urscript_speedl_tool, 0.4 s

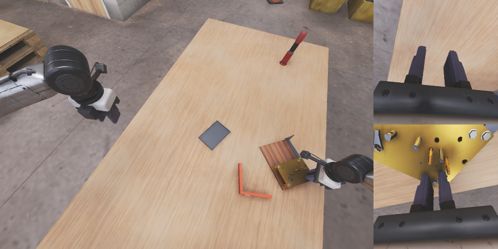R 530 646 93, 0 100 0, 53 0 85, 12. L -240 385 236, -1 100 0, 99 1 -16, 32. Base. Head 2 62. Camera 704, 0 88 47, 100 0 0

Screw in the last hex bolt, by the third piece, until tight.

speedl(in_tool([0.000, -0.002, 0.003, 0.00, 0.00, -1.65]), a=5) # right
rq_move(222) # right
speedl(in_tool([0.000, 0.000, 0.000, 0.00, 0.00, 0.00]), a=5) # left
rq_move(168) # left
set_base([0.000, 0.000, 0.000])
set_head([0.00, 0.00])
